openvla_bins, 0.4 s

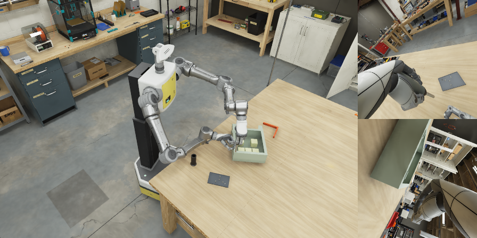R 389 210 1797, 55 73 -41, 83 -42 37, 0, tips 19 44 122, 20 56 123, 7 48 68, -11 46 61. L 385 138 1653, 6 68 73, 0 -73 69, 22, tips 15 -31 133, 27 -69 134, 7 -69 134, -11 -46 61. Base. Camera 1554, -1 -74 -68

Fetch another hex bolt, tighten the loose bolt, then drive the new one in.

138 135 116 127 127 127 0 128 128 127 128 128 128 128 128 128 128 128 128 127 131 130 128 128 128 16 129 128 128 128 128 128 128 128 128 128 128 128 128 128 128
